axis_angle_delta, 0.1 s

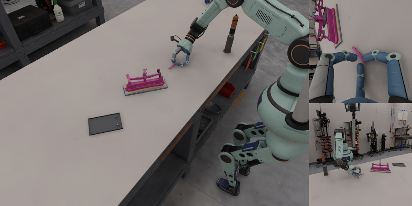R 556 7 14, 9 78 -62, -9 -61 -79, 19, tips 0 -17 133, 15 7 131, -16 8 132. Base. Camera -11 951 836, 42 -55 -73, -80 -60 -1

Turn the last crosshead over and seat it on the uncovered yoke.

position: 0.0 -0.5 -0.2; rotation: 0.74 0.67 -0.06 0.3; gripper: 3.3; thumb: 0.0 -0.3 0.0; index: 0.8 0.9 0.3; middle: -0.5 0.6 0.2
base: 0.0 0.0 0.0
